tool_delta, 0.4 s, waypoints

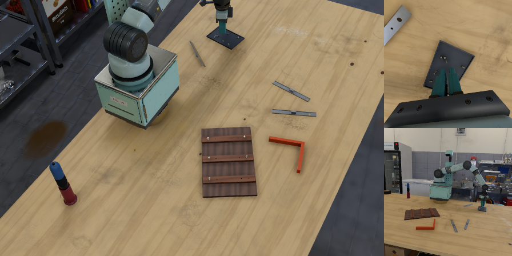R 51 1422 1761, 0 100 0, 13 0 99, 10. Camera 1465, -5 77 64, 100 6 0

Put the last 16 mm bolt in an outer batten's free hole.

R499501510500500491500
